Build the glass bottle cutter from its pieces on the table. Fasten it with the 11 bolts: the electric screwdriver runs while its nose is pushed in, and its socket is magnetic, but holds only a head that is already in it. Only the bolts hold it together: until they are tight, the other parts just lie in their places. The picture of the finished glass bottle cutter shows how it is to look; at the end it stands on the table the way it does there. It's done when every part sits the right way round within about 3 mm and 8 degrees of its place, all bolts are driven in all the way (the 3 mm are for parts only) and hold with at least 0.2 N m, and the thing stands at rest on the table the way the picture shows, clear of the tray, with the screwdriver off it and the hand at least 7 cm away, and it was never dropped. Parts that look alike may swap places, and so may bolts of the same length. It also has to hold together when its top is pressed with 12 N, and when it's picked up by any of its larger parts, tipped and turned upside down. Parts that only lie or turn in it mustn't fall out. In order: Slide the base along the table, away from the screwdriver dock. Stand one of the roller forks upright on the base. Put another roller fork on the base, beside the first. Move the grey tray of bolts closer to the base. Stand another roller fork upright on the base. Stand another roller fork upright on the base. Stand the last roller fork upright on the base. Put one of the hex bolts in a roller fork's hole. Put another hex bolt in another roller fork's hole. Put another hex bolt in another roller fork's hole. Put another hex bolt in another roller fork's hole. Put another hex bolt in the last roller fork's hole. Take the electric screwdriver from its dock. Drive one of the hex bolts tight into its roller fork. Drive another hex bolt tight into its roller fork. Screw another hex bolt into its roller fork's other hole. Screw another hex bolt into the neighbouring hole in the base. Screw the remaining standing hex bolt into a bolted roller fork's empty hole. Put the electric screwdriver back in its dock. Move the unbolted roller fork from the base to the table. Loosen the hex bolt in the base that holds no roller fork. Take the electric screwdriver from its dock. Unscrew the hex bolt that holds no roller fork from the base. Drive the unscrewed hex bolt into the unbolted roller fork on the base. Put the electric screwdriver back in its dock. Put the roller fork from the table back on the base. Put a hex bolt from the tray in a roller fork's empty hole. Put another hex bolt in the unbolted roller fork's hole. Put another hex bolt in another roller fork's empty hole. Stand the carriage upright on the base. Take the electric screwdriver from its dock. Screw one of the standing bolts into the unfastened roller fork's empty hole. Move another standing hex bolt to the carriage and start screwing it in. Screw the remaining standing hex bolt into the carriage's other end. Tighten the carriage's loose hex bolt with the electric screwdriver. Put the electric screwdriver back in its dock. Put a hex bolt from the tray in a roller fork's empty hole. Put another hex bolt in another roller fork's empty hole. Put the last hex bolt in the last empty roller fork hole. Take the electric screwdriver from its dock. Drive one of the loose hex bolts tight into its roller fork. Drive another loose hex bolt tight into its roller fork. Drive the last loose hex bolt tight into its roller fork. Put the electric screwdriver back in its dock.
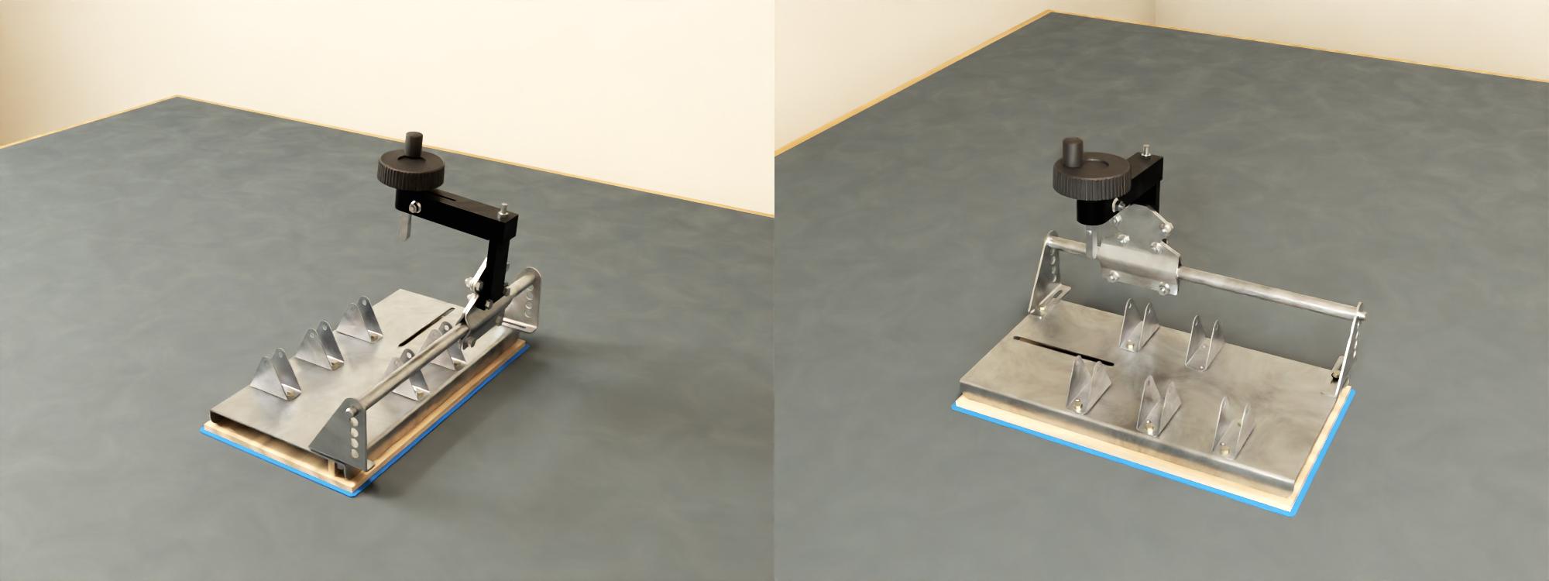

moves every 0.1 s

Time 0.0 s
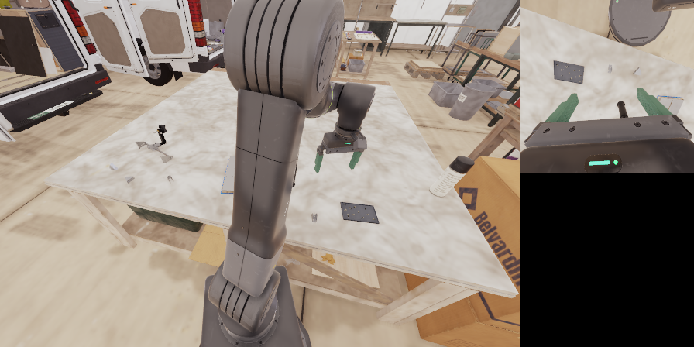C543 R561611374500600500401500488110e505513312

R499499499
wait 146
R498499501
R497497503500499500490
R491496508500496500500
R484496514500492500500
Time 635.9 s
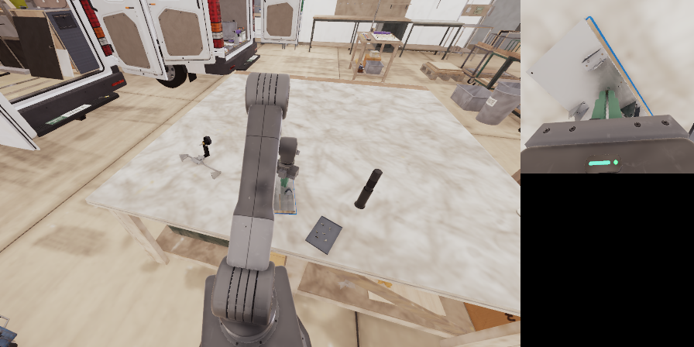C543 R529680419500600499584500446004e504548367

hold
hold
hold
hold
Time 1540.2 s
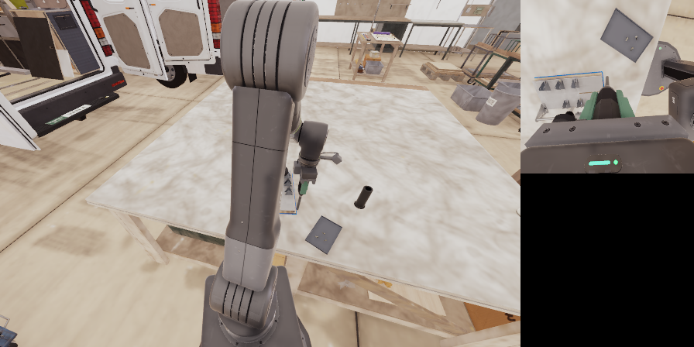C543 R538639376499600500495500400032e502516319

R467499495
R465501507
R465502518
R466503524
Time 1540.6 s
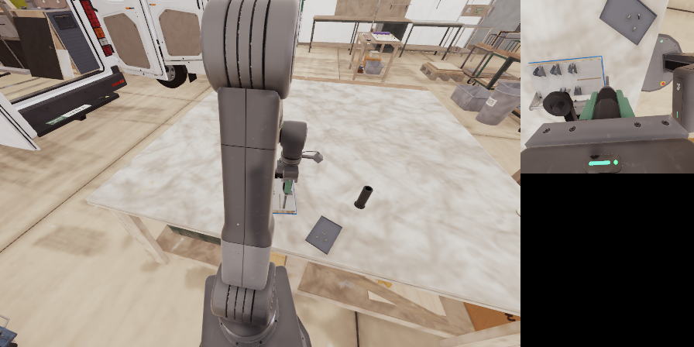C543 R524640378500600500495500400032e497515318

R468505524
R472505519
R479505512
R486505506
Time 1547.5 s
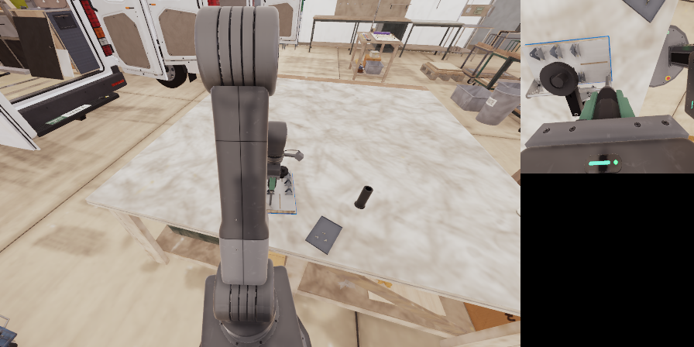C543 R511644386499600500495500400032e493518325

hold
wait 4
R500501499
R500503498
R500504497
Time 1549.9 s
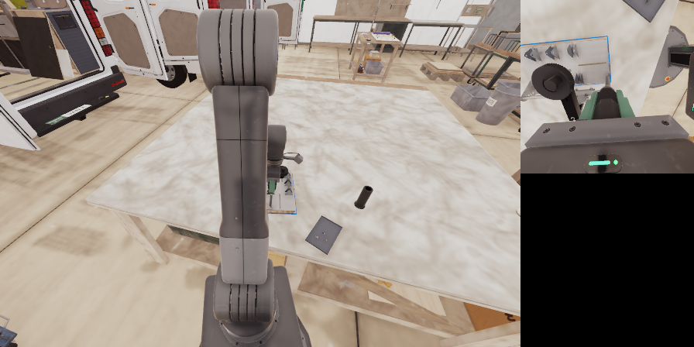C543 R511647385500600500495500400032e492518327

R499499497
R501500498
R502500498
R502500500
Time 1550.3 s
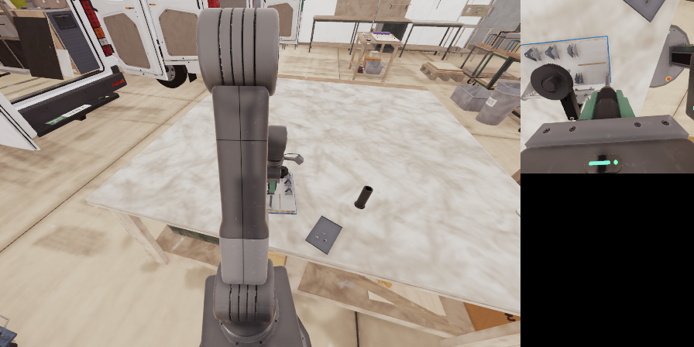C543 R511647384499600501495500400032e493518326

R501500501
R499500502
hold
R498499500
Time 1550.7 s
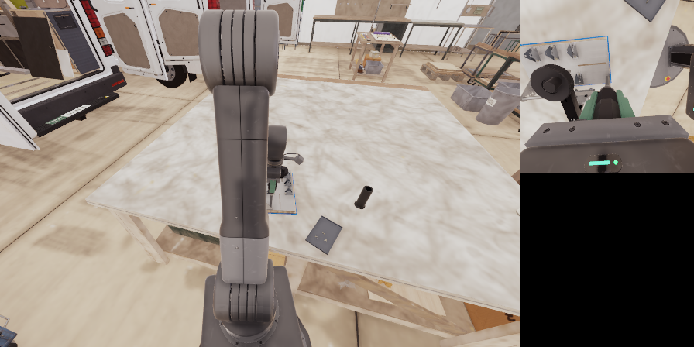C543 R511647385499600499495499400032e493519328

R498498499
R499499498
R501500498
hold
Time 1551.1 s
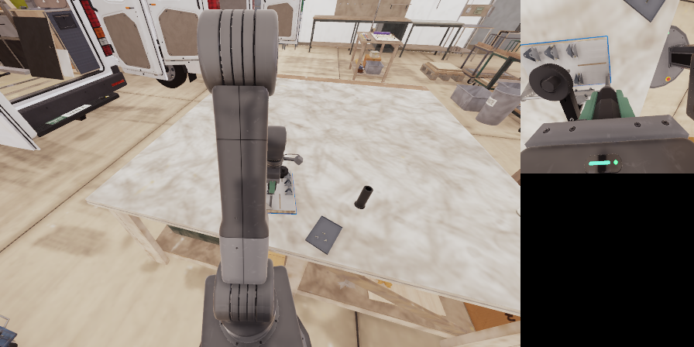C543 R511648385499600500495500400032e493519327

hold
hold
hold
hold
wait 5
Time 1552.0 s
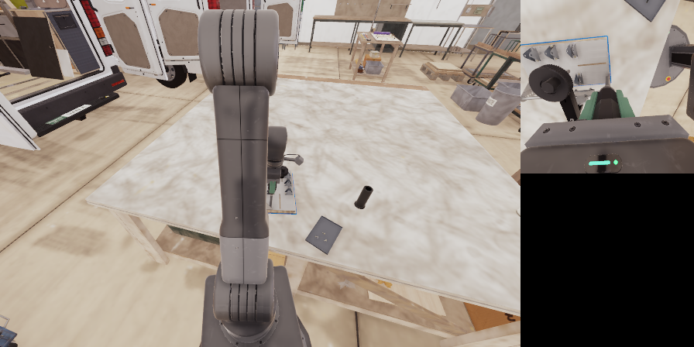C543 R511648385499600500495500400032e493519327

hold
hold
hold
hold
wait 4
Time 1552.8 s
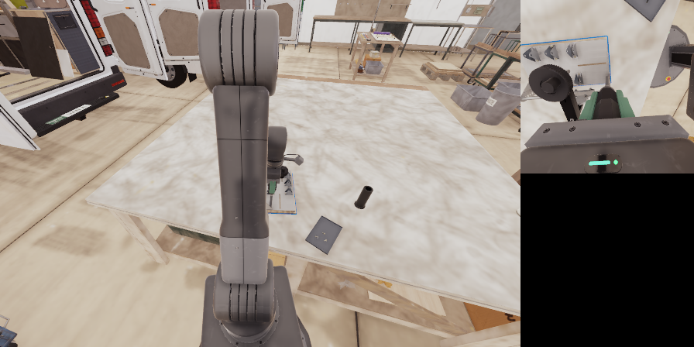C543 R511648385499600500495500400032e493519327

hold
hold
hold
hold
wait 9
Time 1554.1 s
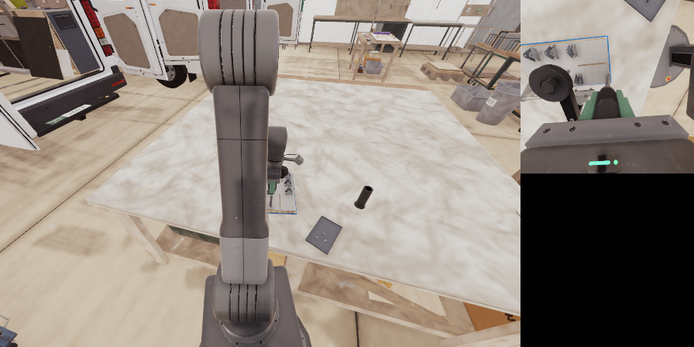C543 R511648385499600500495500400032e493519327

hold
hold
hold
hold
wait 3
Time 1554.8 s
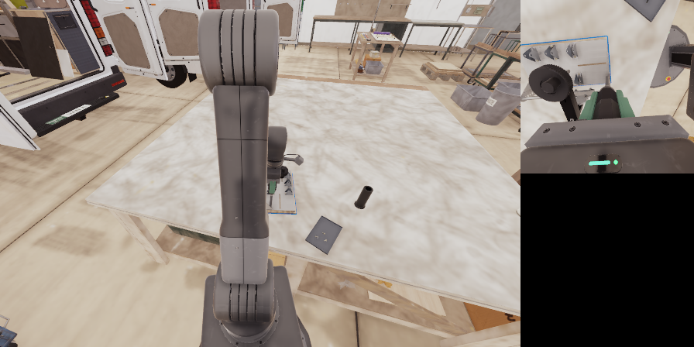C543 R511648385499600500495500400032e493519327

hold
hold
hold
hold
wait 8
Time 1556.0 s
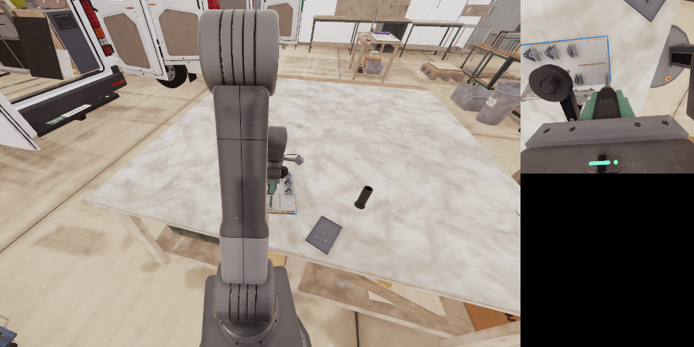C543 R511648385499600500495500400032e493519327

hold
hold
R500500499
hold
R500500500
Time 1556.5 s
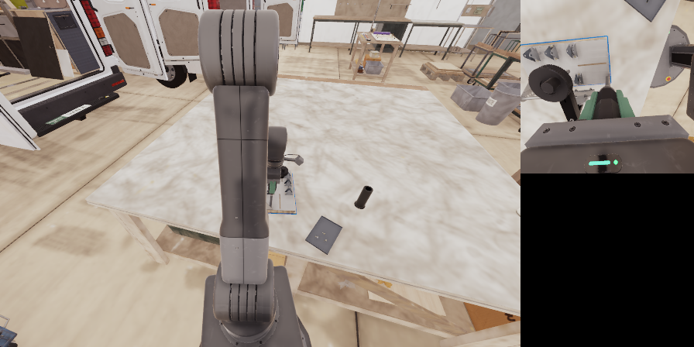C543 R511648385499600500495500400032e493519328

hold
hold
R500500499
hold
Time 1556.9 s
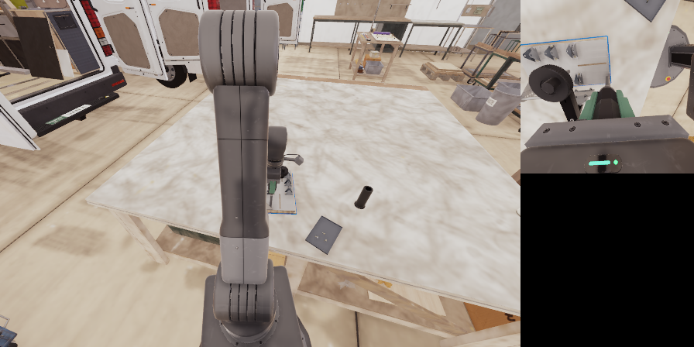C543 R511648385499600500495500400032e493519328

hold
hold
hold
hold
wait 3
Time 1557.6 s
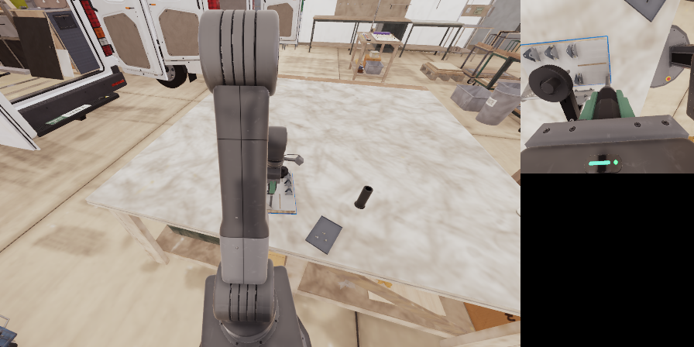C543 R511648385499600500495500400032e493519328

hold
hold
hold
R499501500
R498501500
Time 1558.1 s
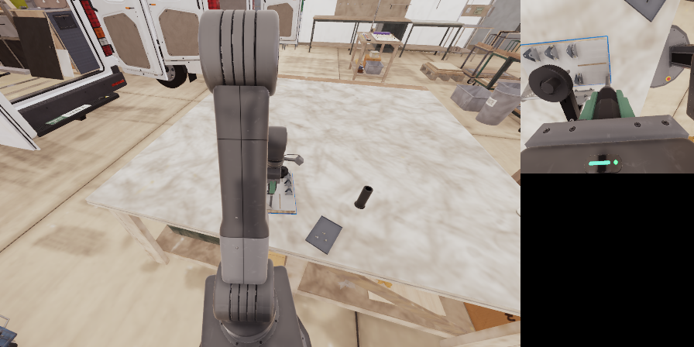C543 R511648385499600500495500400032e493519328

R498500498
R499500497
R501500497
R503500498
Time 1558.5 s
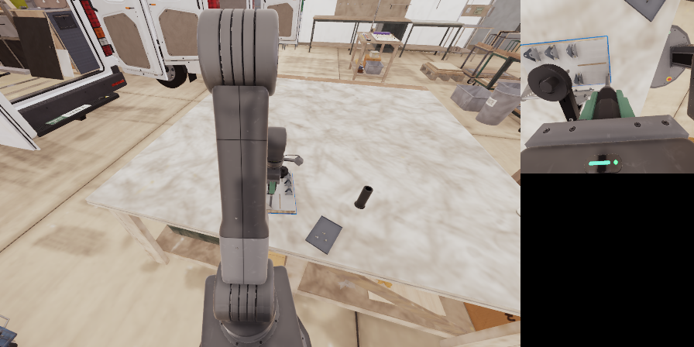C543 R511648384499600501495501400032e493518327

R503500500
R501499502
R499499503
R497499502
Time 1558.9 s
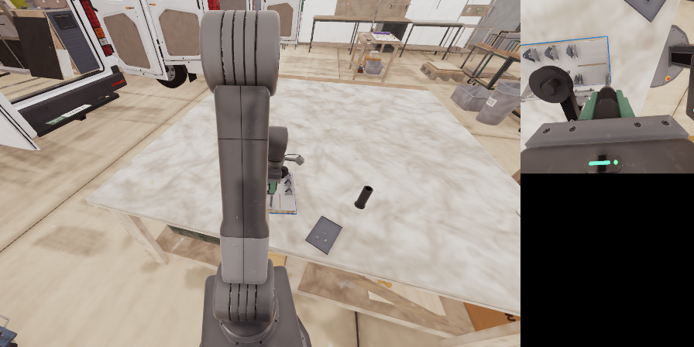C543 R511648385499600499495499400032e493519328

R496499499
R496499497
R498499496
R500499496
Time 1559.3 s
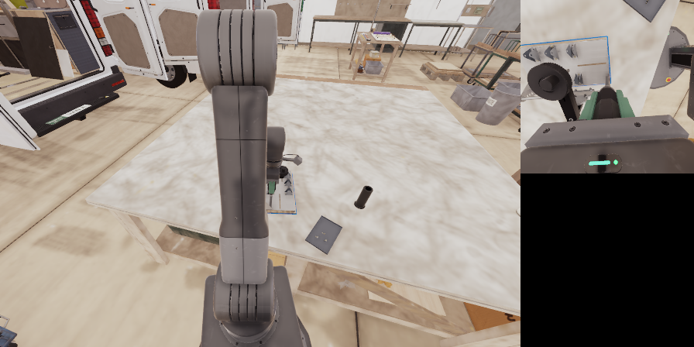C543 R510648384501600500495500400032e492519327

R502499497
R503499499
R502500501
R501500503
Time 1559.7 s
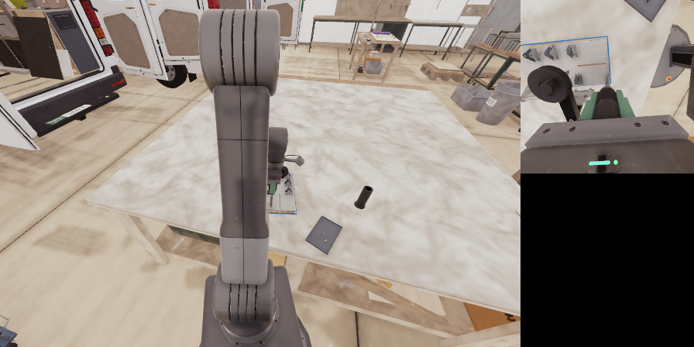C543 R511648384499600501495501400032e493519327

R499499503
R497499503
R495500500
R495500498
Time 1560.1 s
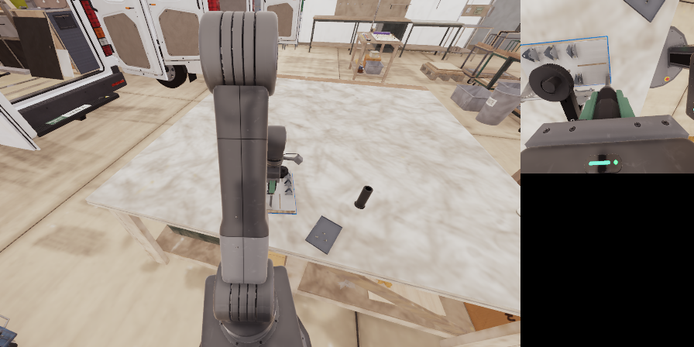C543 R511648385500600499495499400032e492519329

R498500497
R500500497
R501500499
R500501501
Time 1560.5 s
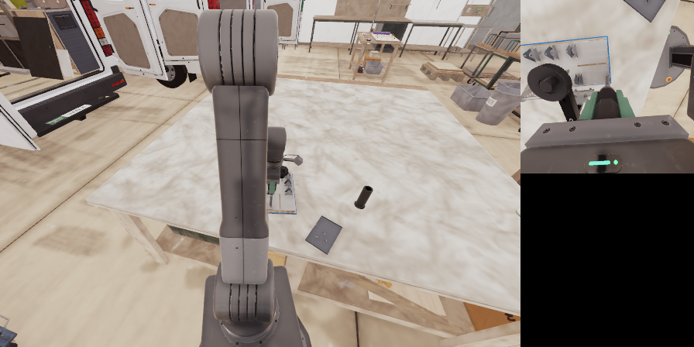C543 R511648385500600500495500400032e492519328

hold
hold
hold
hold
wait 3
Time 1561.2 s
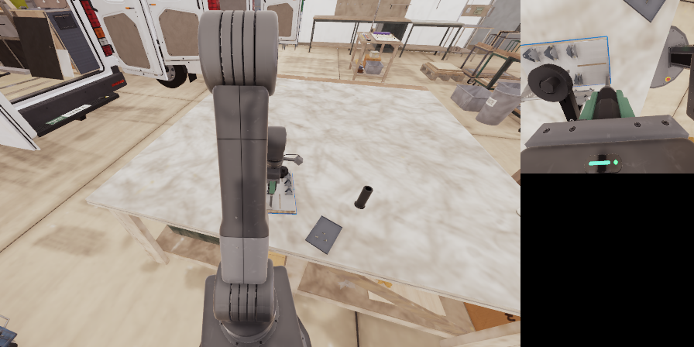C543 R511648385500600499495499400032e493519328

hold
hold
hold
hold
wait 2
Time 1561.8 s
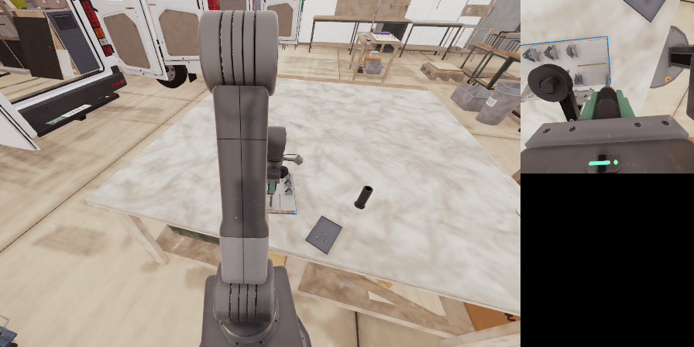C543 R511648385500600499495499400032e493519328

hold
R500502500
R500503499
R500504499
R499504500
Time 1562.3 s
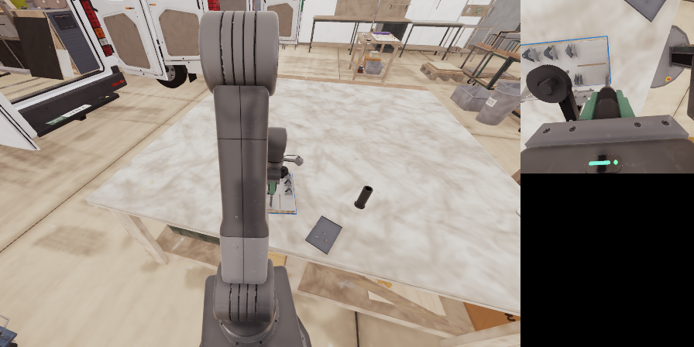C543 R511649385499600500495500400032e493519328

R499504500
hold
hold
hold
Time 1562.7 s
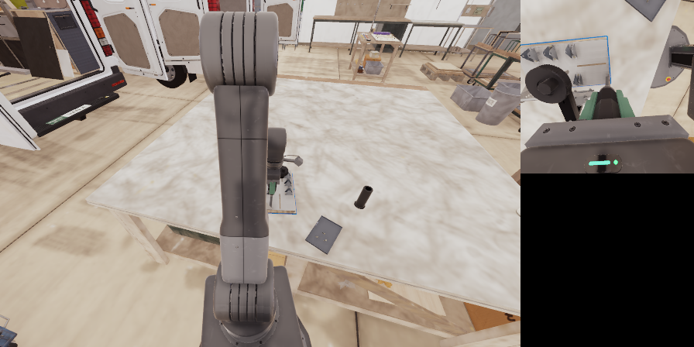C543 R511649385499600500495500400032e493519329

hold
hold
hold
R499500500
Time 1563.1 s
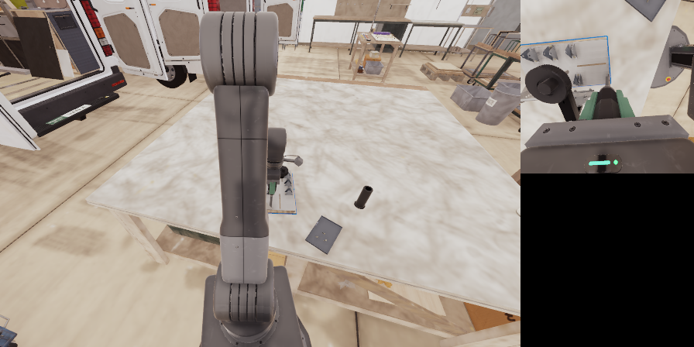C543 R511649385499600500495500400032e493519329

R499498500
hold
hold
hold
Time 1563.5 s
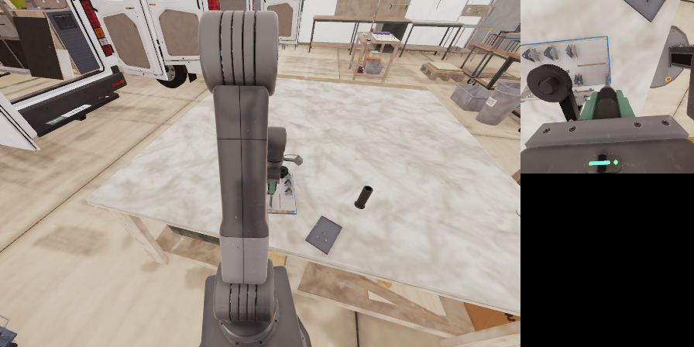C543 R511648385500600500495500400032e493519328

hold
hold
hold
hold
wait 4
